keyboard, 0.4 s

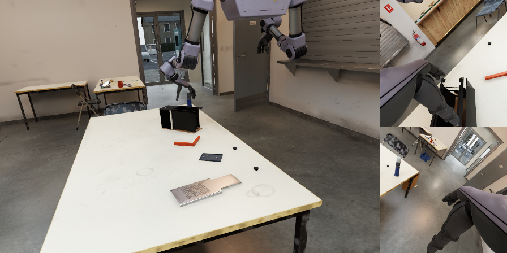R 520 107 1827, 0 100 0, -25 0 97, 96, tips 15 -12 123, 26 105 124, 5 106 125, -16 106 122, -40 102 103. L -57 349 1592, 1 100 0, -100 1 -3, 96, tips 15 9 124, 26 -102 126, 5 -102 125, -16 -103 122, -38 -96 106. Base. Camera 591, -2 33 94, 100 7 0

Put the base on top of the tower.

B -57 6 -4.3
